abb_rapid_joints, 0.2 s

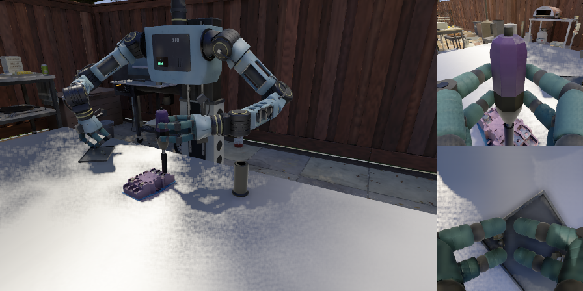R joints 46 38 -65 98 68 -99 -41, 391 -165 13, -26 -2 -96, -7 100 0, 6, tips 19 -11 109, 19 11 109, -19 12 109, -19 -11 109. L joints -23 45 10 109 135 -41 -2, 473 256 169, 67 -74 -4, -74 -67 0, 27, tips 18 20 130, 19 -23 131, -19 -23 130, -19 20 130. Torso joints 670. Base. Camera 998 734 375, -82 -47 -34, -50 87 1
T_ROB_R: MoveAbsJ [45.6,38.5,-65.0,98.2,67.7,-99.5,-41.1], vmax, fine, tool0;
T_ROB_R: g_MoveTo 6.5;
T_ROB_R: Set_thumb [18.6,-11.4,109.5];
T_ROB_R: Set_index [18.6,11.3,108.8];
T_ROB_R: Set_middle [-18.6,11.6,108.9];
T_ROB_R: Set_ring [-18.6,-11.4,108.7];
T_ROB_L: MoveAbsJ [-23.3,45.2,10.0,109.0,135.5,-41.2,-2.3], vmax, fine, tool0;
T_ROB_L: g_MoveTo 26.8;
T_ROB_L: Set_thumb [18.4,19.9,130.1];
T_ROB_L: Set_index [18.6,-23.1,130.7];
T_ROB_L: Set_middle [-18.6,-22.7,130.5];
T_ROB_L: Set_ring [-18.6,20.0,130.3];
Set_torso [670.1];
Set_base [0.0,0.0,0.0];

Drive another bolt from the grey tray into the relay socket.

T_ROB_R: MoveAbsJ [45.6,38.5,-65.0,98.1,67.7,-99.5,-41.2], vmax, fine, tool0;
T_ROB_R: g_MoveTo 6.7;
T_ROB_R: Set_index [18.6,11.2,108.9];
T_ROB_R: Set_middle [-18.6,11.1,109.0];
T_ROB_R: Set_ring [-18.6,-11.3,108.8];
T_ROB_L: MoveAbsJ [-22.8,45.4,9.5,108.9,135.1,-40.8,-2.1], vmax, fine, tool0;
T_ROB_L: g_MoveTo 12.2;
T_ROB_L: Set_thumb [18.2,-5.1,119.1];
T_ROB_L: Set_index [17.6,15.9,108.7];
T_ROB_L: Set_middle [-19.6,16.3,108.5];
T_ROB_L: Set_ring [-19.6,-17.0,108.3];
Set_base [0.0,0.1,0.0];
